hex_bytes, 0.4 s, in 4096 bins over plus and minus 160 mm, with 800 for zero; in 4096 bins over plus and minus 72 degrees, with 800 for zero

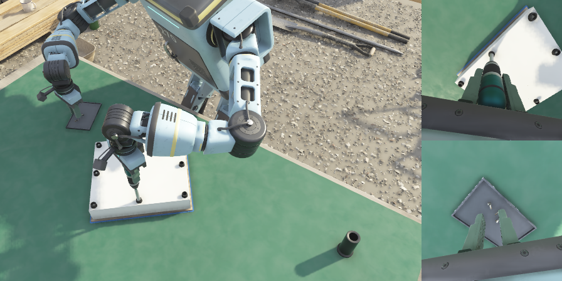R -520 1016 1014, 2 100 2, -75 0 66, 24. L -222 856 611, -1 100 0, -65 -1 76, 31. Base. Camera 1819, 0 76 65, 100 0 0

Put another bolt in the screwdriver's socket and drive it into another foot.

800800800800800800C937DA7EC7F3800800800FFF800800800
